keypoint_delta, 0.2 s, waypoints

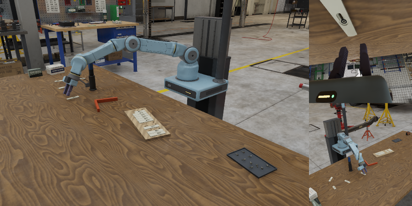R -499 508 1296, -36 86 -36, 70 0 -71, 28. Base. Camera 551, 0 40 92, 100 0 0

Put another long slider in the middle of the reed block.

R500506501
